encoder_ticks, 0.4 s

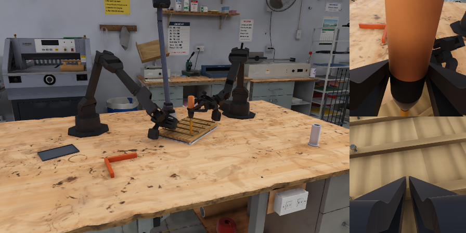R joints 42 25 106 63 57 -119, 285 -64 803, -39 66 -65, 86 51 0, 3. L joints 44 20 105 103 42 57, 360 -6 915, 5 -95 -31, -100 -5 -1, 30. Camera 1417 -471 1230, -90 33 -29, 34 94 1
2526,2337,3254,2759,2697,693,3,2551,2277,3240,3216,2522,2695,30

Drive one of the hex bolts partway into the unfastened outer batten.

2526,2337,3254,2759,2697,693,3,2554,2269,3243,3219,2509,2706,20
